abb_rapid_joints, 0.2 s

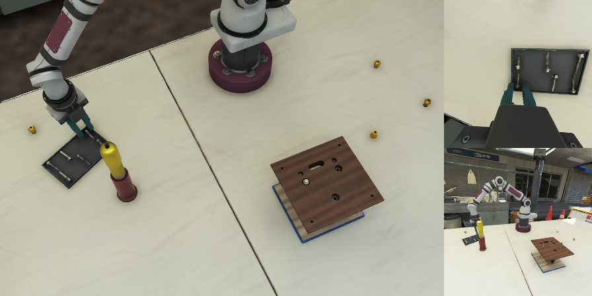R joints 86 52 87 -16 54 -120, 21 -441 21, -3 8 -100, 36 -93 -9, 19. Camera 719 -395 1005, -45 21 -87, 43 90 0
MoveAbsJ [86.5,51.6,86.8,-16.4,53.9,-120.2], vmax, fine, tool0;
g_MoveTo 18.6;

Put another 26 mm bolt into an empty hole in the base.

MoveAbsJ [86.5,52.0,86.8,-16.3,53.5,-120.1], vmax, fine, tool0;
